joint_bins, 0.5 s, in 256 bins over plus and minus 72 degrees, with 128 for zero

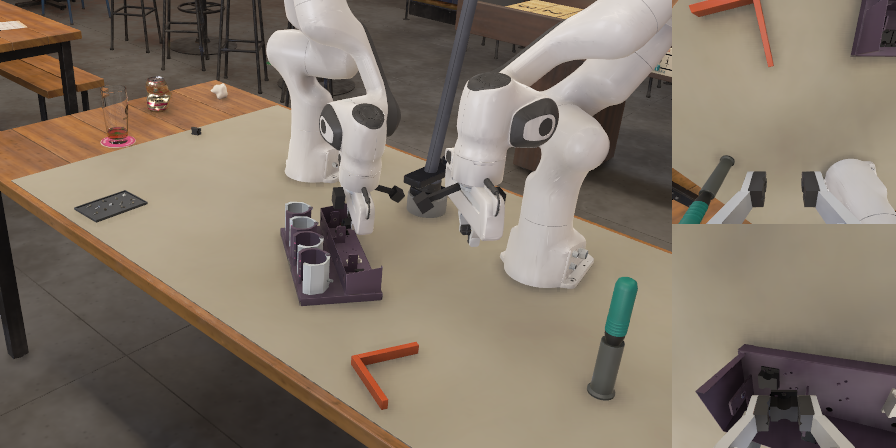R joints 21 20 35 141 -19 39 106, 279 2 70, -13 -21 -97, 54 81 -24, 22. L joints 35 -36 -43 162 -32 51 -16, 400 389 230, 0 0 -100, -57 -82 0, 29. Camera 1479 1068 888, -65 -61 -46, -70 72 4

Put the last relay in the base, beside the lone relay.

133 132 122 127 119 125 135 46 128 128 128 128 128 128 128 93
